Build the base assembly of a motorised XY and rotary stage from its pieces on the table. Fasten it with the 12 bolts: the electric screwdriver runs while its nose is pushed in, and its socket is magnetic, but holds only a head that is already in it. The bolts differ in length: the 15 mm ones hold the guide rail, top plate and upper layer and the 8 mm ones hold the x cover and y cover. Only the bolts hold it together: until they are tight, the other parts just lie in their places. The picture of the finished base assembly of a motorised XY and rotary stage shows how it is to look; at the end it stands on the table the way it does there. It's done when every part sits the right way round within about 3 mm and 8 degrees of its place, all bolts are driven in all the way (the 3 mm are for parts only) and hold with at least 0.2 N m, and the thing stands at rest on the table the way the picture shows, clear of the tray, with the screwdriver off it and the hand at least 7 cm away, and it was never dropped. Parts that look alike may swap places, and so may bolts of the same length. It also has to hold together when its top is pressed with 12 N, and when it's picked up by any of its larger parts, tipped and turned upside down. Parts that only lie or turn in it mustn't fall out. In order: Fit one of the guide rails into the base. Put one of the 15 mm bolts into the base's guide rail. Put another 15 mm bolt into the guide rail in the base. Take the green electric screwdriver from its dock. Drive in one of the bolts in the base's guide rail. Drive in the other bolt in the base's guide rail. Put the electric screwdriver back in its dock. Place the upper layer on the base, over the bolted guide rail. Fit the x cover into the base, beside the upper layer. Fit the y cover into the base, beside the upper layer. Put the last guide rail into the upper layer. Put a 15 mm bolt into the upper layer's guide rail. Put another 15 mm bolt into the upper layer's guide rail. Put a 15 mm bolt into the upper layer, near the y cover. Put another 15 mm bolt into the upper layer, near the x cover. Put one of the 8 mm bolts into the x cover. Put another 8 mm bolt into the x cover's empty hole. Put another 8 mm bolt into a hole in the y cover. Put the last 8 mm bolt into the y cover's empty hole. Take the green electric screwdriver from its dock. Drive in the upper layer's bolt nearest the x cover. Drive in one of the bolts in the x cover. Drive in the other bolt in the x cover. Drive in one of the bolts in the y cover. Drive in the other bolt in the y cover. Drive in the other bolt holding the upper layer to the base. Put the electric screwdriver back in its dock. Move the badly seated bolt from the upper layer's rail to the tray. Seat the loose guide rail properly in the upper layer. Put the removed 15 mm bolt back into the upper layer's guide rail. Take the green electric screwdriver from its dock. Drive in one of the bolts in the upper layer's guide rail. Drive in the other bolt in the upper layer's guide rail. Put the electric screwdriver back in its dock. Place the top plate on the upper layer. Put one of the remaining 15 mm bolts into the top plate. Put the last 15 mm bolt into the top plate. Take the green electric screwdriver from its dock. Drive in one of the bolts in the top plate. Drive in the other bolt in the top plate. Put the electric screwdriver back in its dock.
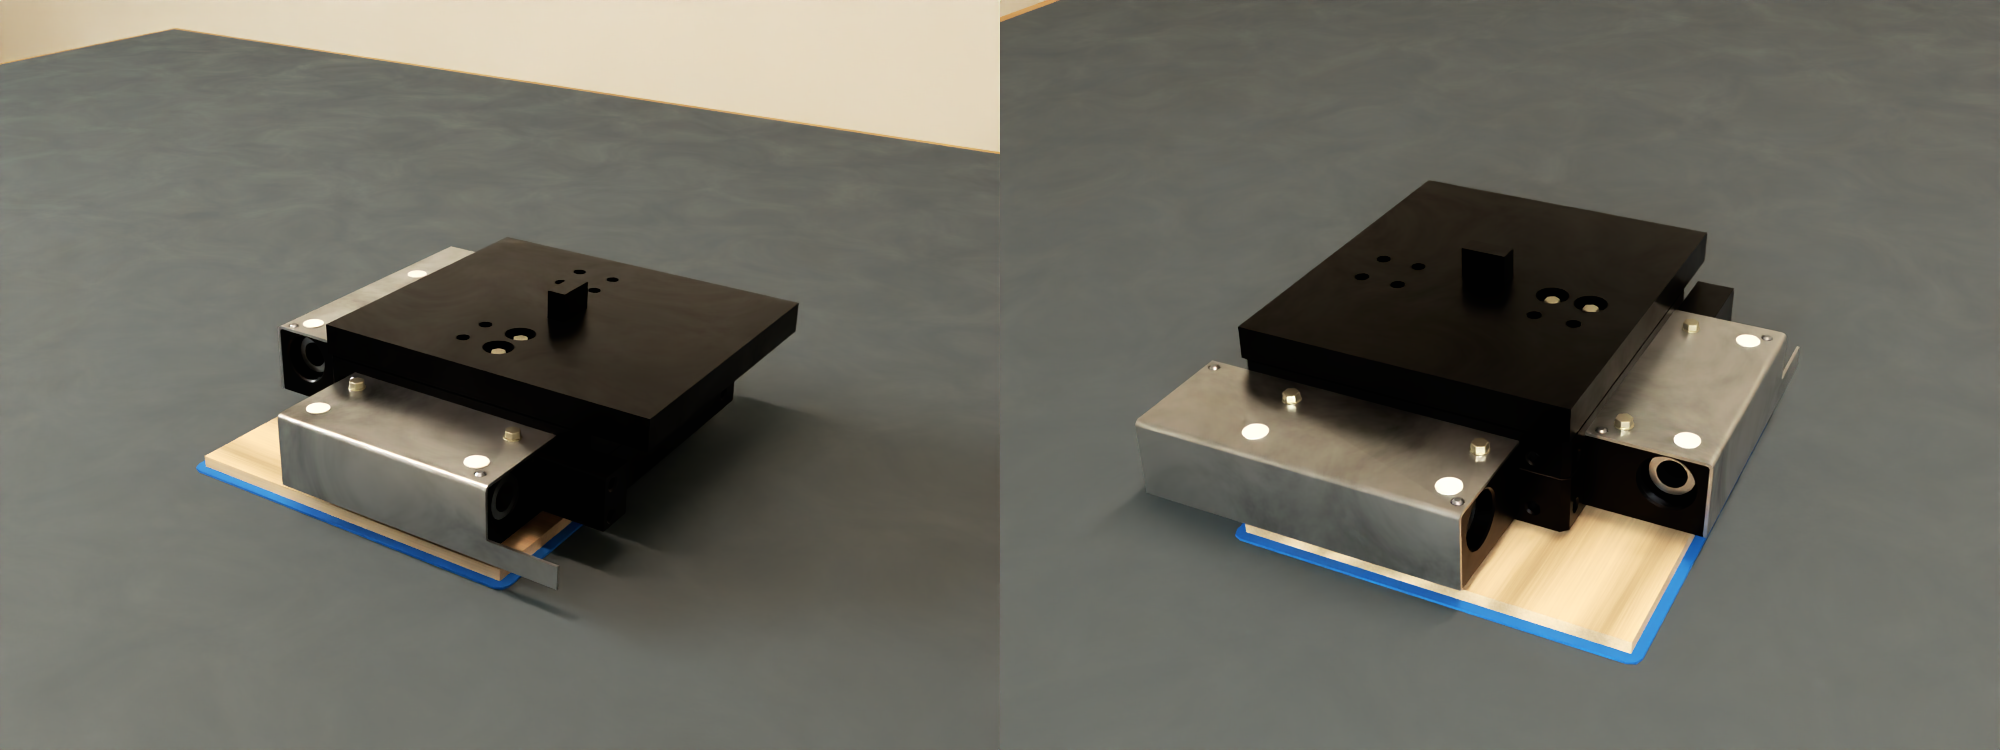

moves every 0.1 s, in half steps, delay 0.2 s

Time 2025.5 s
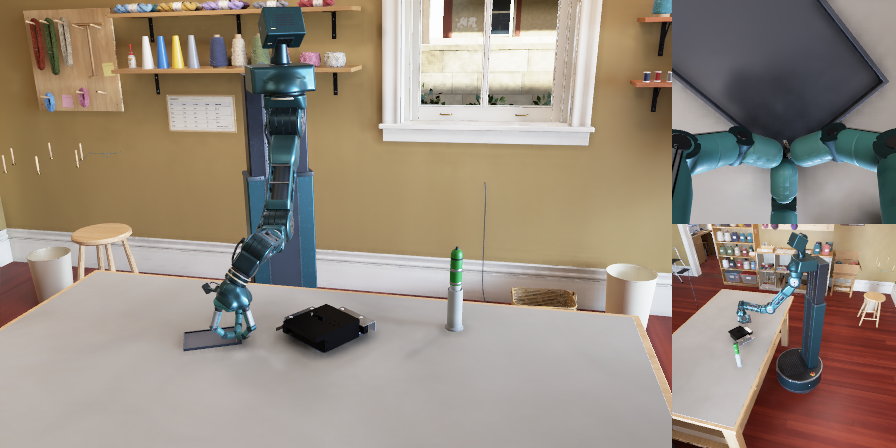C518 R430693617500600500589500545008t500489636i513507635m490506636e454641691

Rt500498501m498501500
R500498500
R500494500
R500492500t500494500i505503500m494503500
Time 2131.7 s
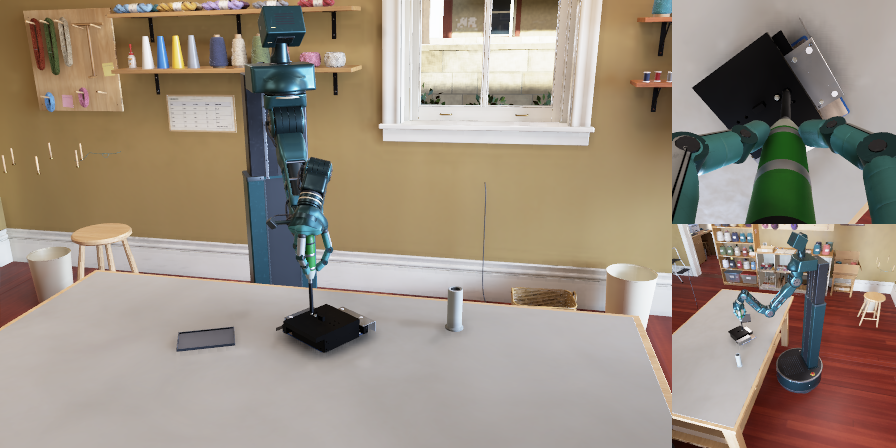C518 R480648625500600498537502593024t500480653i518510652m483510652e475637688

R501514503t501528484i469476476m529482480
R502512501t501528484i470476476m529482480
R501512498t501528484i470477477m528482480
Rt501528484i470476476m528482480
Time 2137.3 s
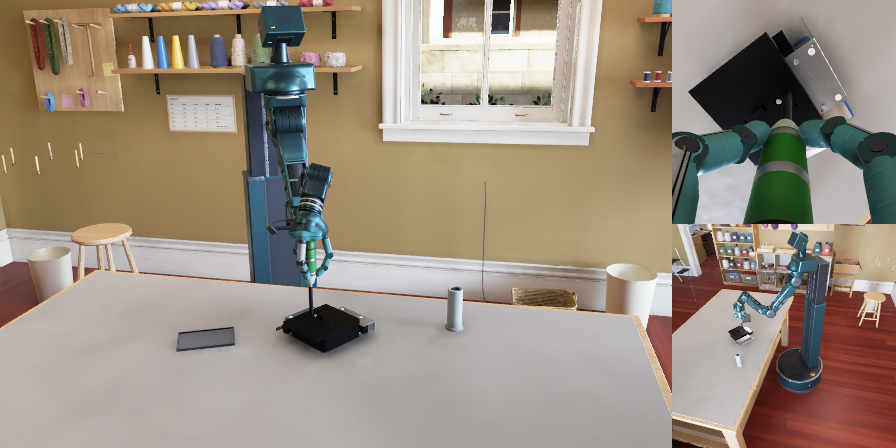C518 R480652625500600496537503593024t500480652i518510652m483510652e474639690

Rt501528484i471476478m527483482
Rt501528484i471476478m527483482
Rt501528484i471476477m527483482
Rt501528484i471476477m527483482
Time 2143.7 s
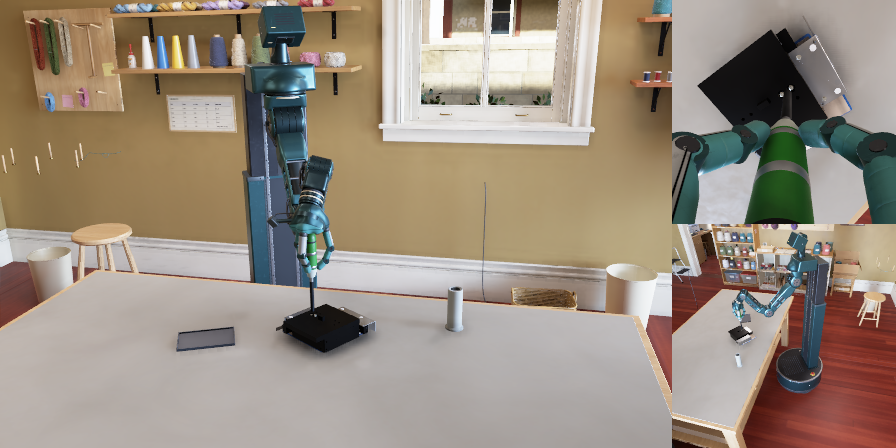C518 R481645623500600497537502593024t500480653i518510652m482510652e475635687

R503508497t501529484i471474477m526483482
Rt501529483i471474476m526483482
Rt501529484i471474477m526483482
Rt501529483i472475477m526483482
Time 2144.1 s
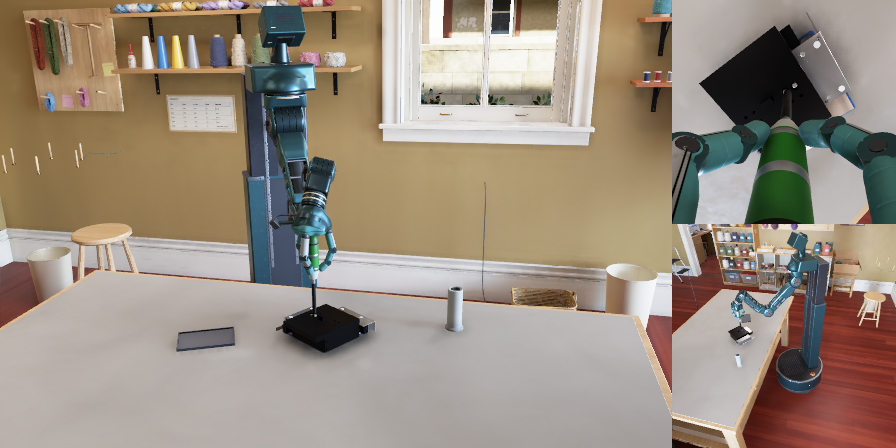C518 R482647622500600498537502593024t500480653i518510652m482510652e476634686

Rt501529483i472475477m526483482
R500498500t501529484i471474477m526483482
Rt501529483i471474476m526483482
Rt501529484i471474477m526483482
Rt501529483i472475477m526483482
Rt501529483i472474477m526483482
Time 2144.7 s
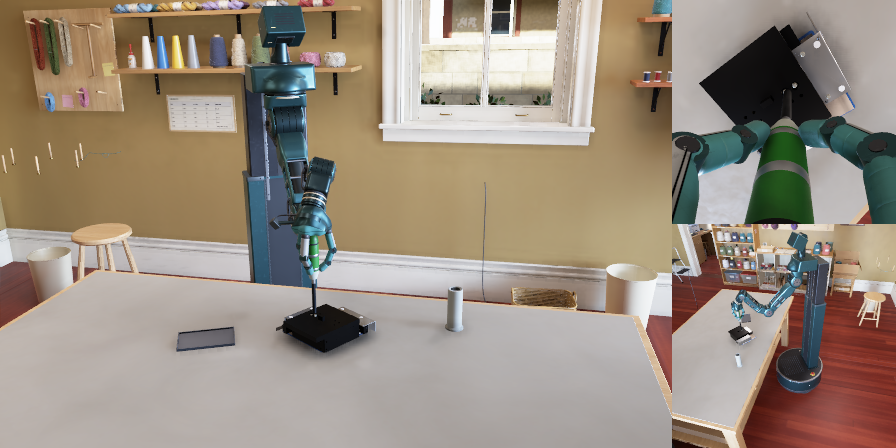C518 R482647622500600498537502593024t500480653i518510652m482510652e476635686

Rt501529484i471474477m526483482
Rt501529484i471474477m526483482
Rt501529484i471474477m526483482
Rt501529484i471474477m526483482
Rt501529483i471474476m526483482
Rt501529483i471474476m526483482
R503500499t501529484i471474477m526483482
Rt501529484i472474477m526483482
Rt501529484i471474477m526483482
Rt501529483i471474476m526483482
Rt501529483i471474476m526483482
Rt501529484i471474477m526483482
Rt501529484i472474477m526483482
R500498500t501529484i472474477m526483482
R501498498t501529483i471474476m526483482
Rt501529483i471474476m526483482
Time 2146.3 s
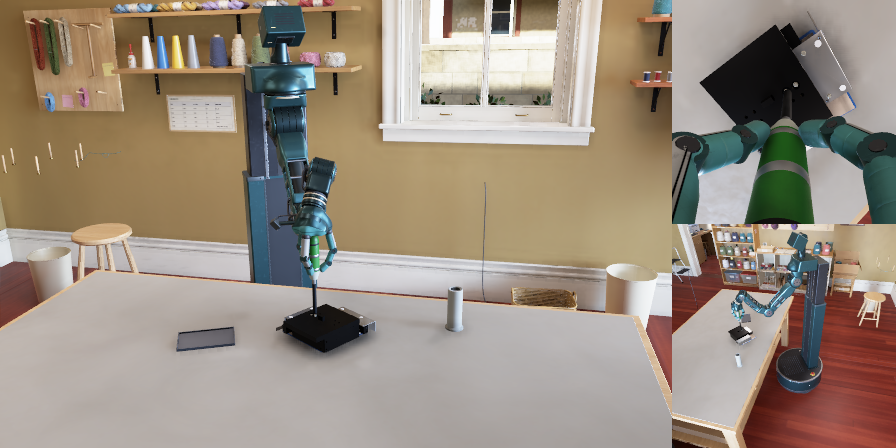C518 R483647622500600498537502593024t500480653i518510652m482510652e476634686

Rt501529484i471474477m526483482
Rt501529484i472474477m526483482
Rt501529484i472474477m526483482
Rt501529483i471474476m526483482
Rt501529483i471474476m526483482
Rt501529484i472474477m526483482
R500502500t501529483i472474477m526483482
R500508500t501529484i472474477m526483482
R499510502t501529483i471474476m526483482
R499510502t501529483i471474476m526483482
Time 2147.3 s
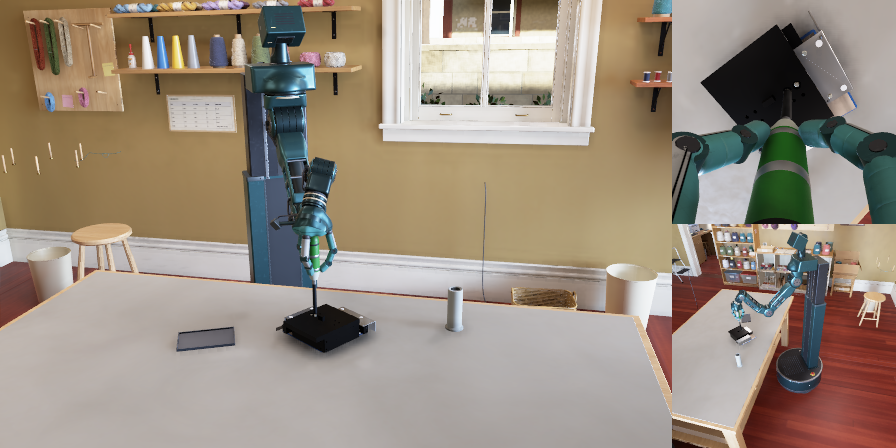C518 R483647622500600498537502593024t500480653i518510652m482510652e476634686

R499510502t501529483i472474477m526483482
R500512500t501529484i472474477m526483482
R500510500t501528483i472474477m526483482
R500510500t501528483i472474477m526483482
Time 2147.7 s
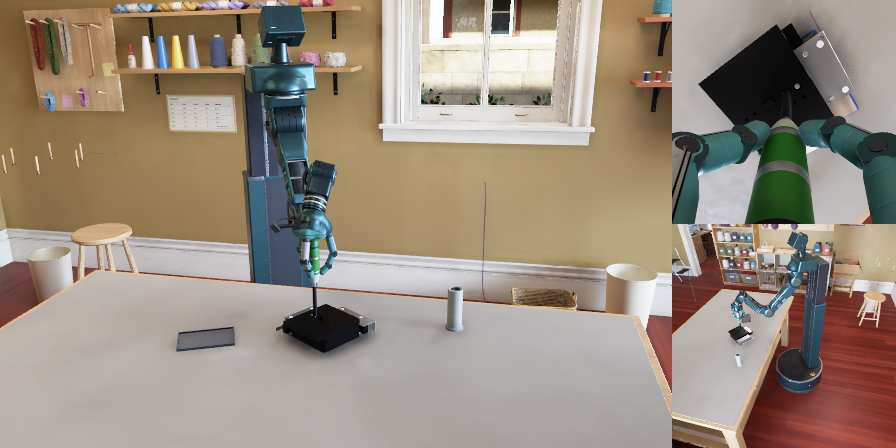C518 R483649622500600498537502593024t500480653i518510652m482510652e476635687

R500510500t501529483i472474477m526483482
R500510500t501528484i472474478m526483482
R502510501t501528484i473474478m526483482
R503510499t501528484i472474478m526483482
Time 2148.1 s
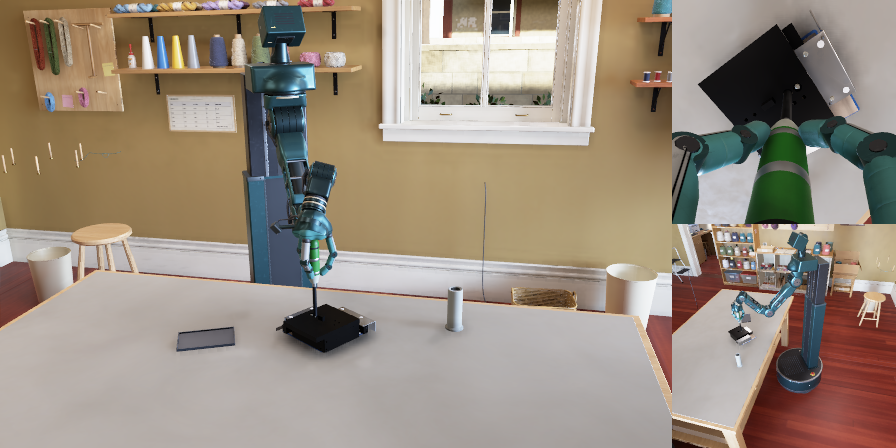C518 R483650622500600498537502593024t500480652i518511652m482510652e476636687

R503510499t501528484i472474478m526483483
Rt501528484i473474478m526483482
R502510501t501528484i473474478m526483482
Rt501528484i473474478m526483482
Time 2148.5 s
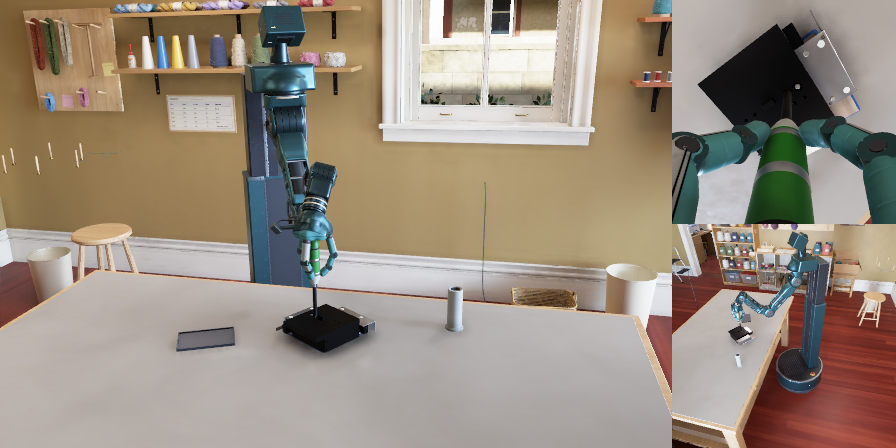C518 R483650622500600498537502593024t500480652i518511652m483510652e476636687

R500510500t501528484i473474478m526483482
R500510500t501528484i472474478m526483483
R500512500t501528484i473474478m526483482
Rt501528484i473474478m526483482
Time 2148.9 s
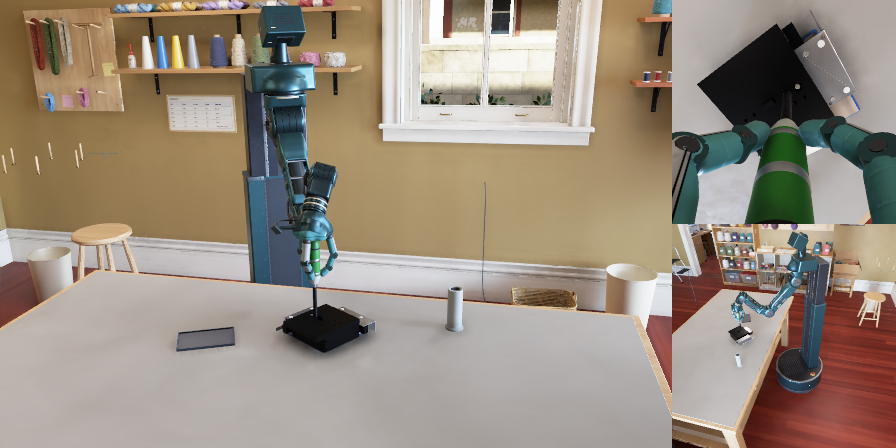C518 R483650622500600498537502593024t500480652i518511652m483510652e476636687

Rt501528484i473474478m526483482
R503512499t501528484i473474478m526483482
Rt501528484i472474478m526483483
R500512500t501528484i473474478m526483482
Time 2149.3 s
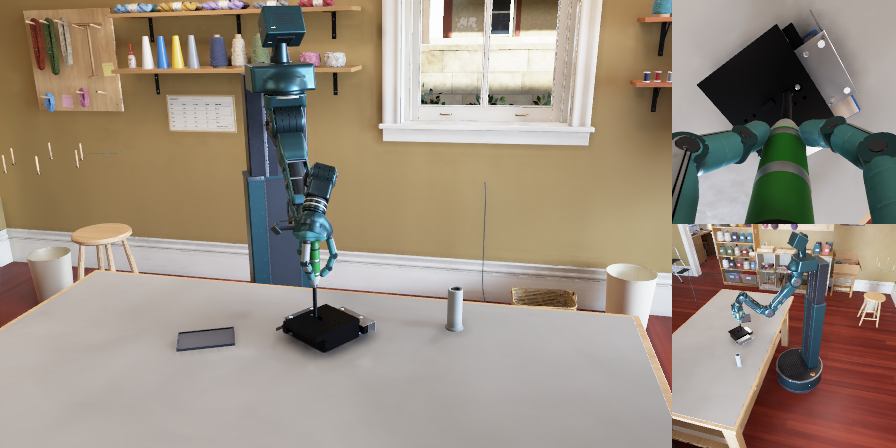C518 R483651622500600498537502593024t500480652i518511652m483510652e476636688

R500512500t501528484i473474478m526483482
Rt501528484i473474478m526483482
Rt501528484i473474478m526483483
Rt501528484i473474478m526483483
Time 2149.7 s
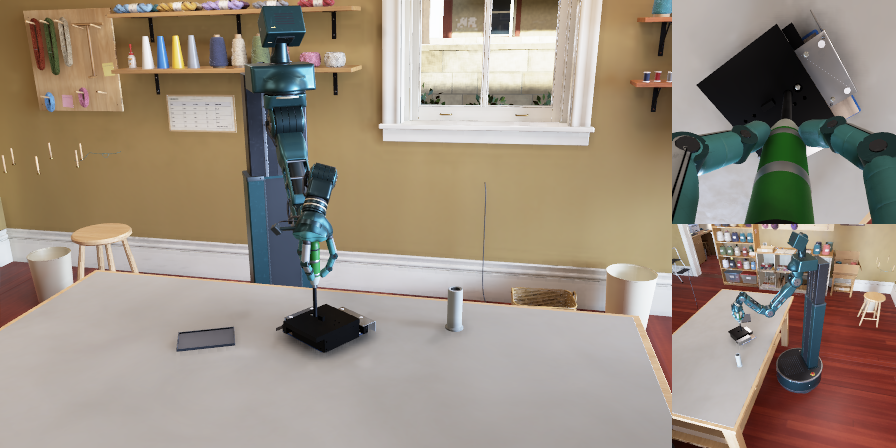C518 R483651622500600498537502593024t500480652i518511652m483510652e476636688

R500512500t501528484i473474478m526483482
R500514500t501528484i473474478m526483482
Rt501528484i473474478m525483482
Rt501528484i473474478m525483483
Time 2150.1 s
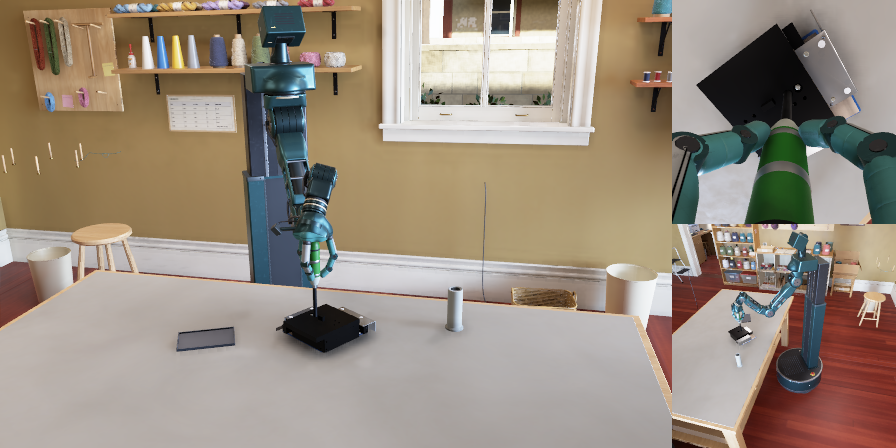C518 R483651622500600498537502593024t500480652i518511652m483510652e476636688

Rt501528484i473474478m525483483
Rt501528484i473474478m525483483
R502514501t501528484i473474478m525483483
Rt501528484i473474478m525483483
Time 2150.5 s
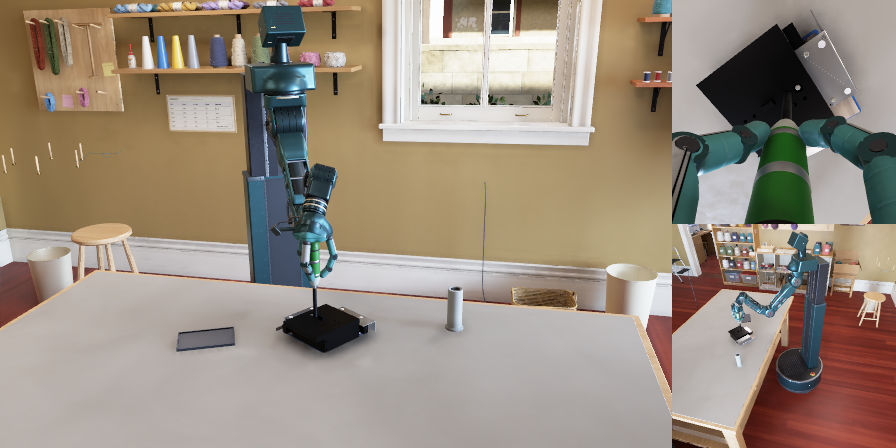C518 R483651622500600498537502593024t500480652i518511652m483510652e476636688

Rt501528484i473474478m525483483
Rt501528484i473474478m525483483
R501514498t501528484i473474478m525483483
Rt501528484i473474478m525483483
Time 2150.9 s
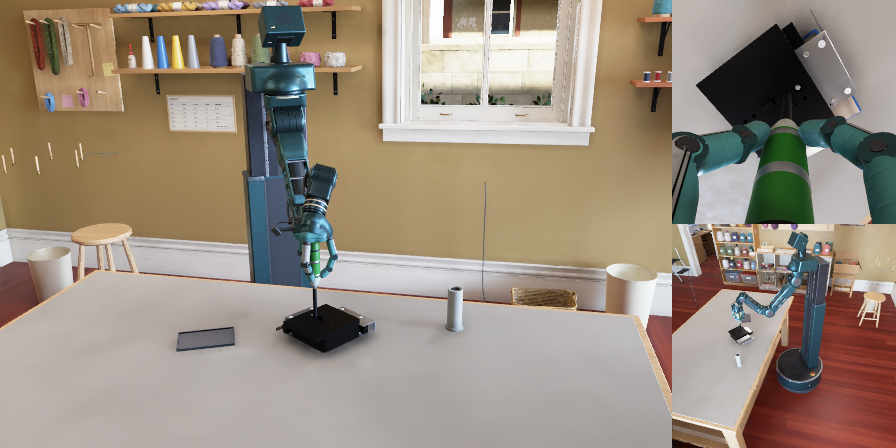C518 R483651622500600498537502593024t500480652i518511652m483510652e476636688

R500514500t501528484i473474478m525483483
Rt501528484i473474478m525483483
Rt501528484i473474478m525483483
Rt501528484i473474478m525483483
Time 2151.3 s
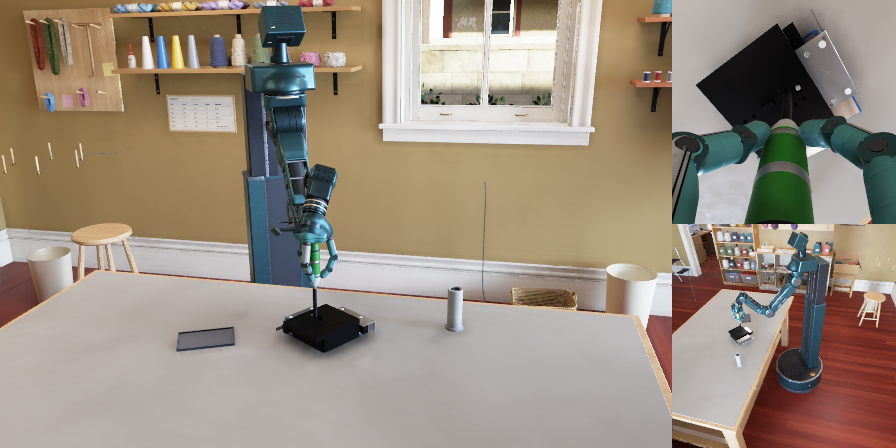C518 R483652622500600498537502593024t500480652i518511652m483510652e476636688

Rt501528484i473474478m525483483
Rt501528484i473474478m525483483
R502516501t501528484i473474478m525483483
Rt501528484i473474478m525483483
R502514501t501528484i473474478m525483483
Rt501528484i473474478m525483483
Rt501528484i473474478m525483483
Rt501528484i473474478m525483483
Rt501528484i473474478m525483483
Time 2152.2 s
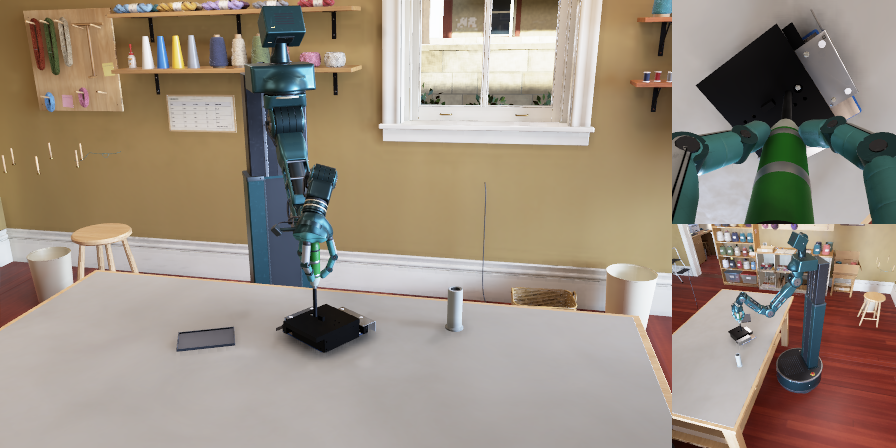C518 R483652622499600497537503593024t500480652i518511652m483510652e476636688

Rt501528484i473474478m525483483
Rt501528484i473474478m525483483
Rt501528484i473474478m525483483
Rt501528484i473474478m525483483
Rt501528484i473474478m525483483
Rt501528484i473474478m525483483
Rt501528484i473474478m525483483
Rt501528484i473474478m525483483
Rt501528484i473474478m525483483
Rt501528484i473474478m525483483
Rt501528484i473474478m525483483
Rt501528484i473474478m525483483
Rt501528484i473474478m525483483
Rt501528484i473474478m525483483
Rt501528484i473474478m525483483
Rt502528484i473474478m525483483
Rt502528484i473474478m525483483
Rt502528484i473474478m525483483
Rt502528484i473474478m525483483
Rt502528484i473474478m525484483
Rt502528484i473474478m525484483
Rt502528484i473474478m525484483
Rt502528484i473474478m525484483
Rt502528484i473474478m525484483
Rt502528484i473474478m525484483
Rt502528484i473474478m525484483
Rt502528484i473474478m525484483
Rt502528484i473474478m525484483
Rt502528484i473474478m525484483
Rt502528484i473474478m525484483
Rt502528484i473474478m525484483
Rt502528484i473474478m525484483
Rt502528484i473474478m525484483
Rt502528484i473474478m525484483
R500512500t502528484i473474478m525484483
R501496498t502528484i473474478m525484483
R501478498t502528484i473474478m525484483
R501468498t502528484i473474478m525484483
R500464500t502528484i473473478m525484483
R499476504t502528484i473473478m525484483
R499488502t502528484i473473478m525484483
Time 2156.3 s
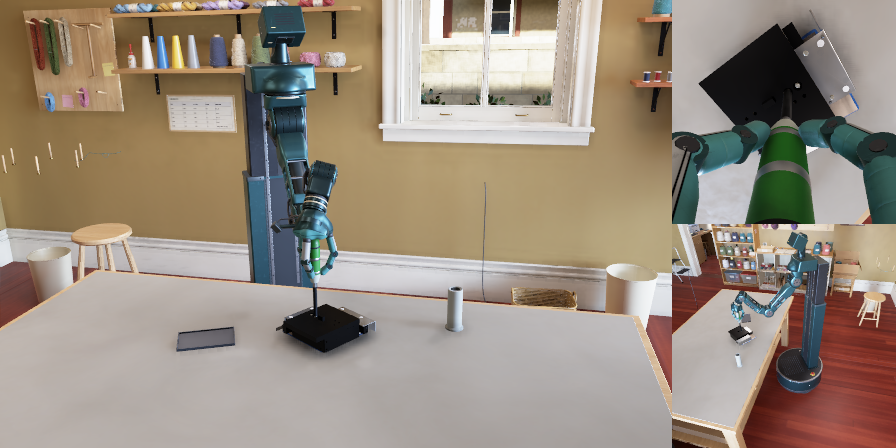C518 R483648621500600498537502593024t500480652i518511652m482510652e476635686

Rt502528484i473473478m525484483
Rt502528484i473473478m525484483
Rt502528484i473473478m525484483
Rt502528484i473473478m525484483
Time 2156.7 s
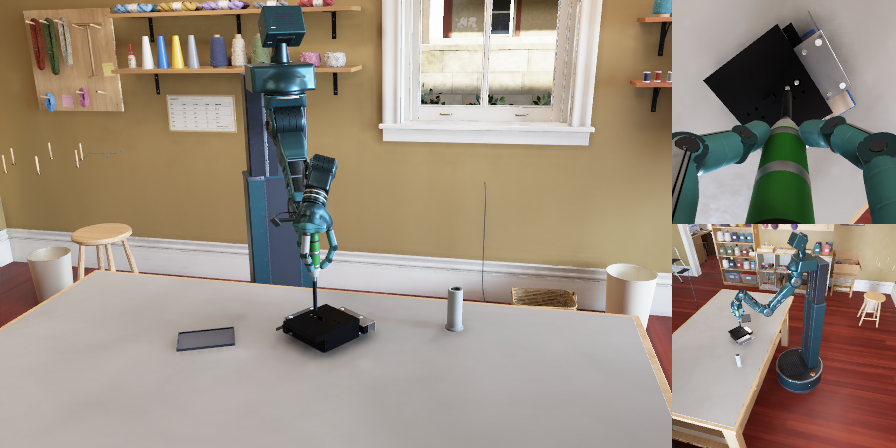C518 R483645622500600498537502593024t500480652i518511652m482510652e477633685

Rt502528484i473473478m525484483
Rt502528484i473473478m525484483
Rt502528484i473473478m525484483
Rt502528484i473473478m525484483
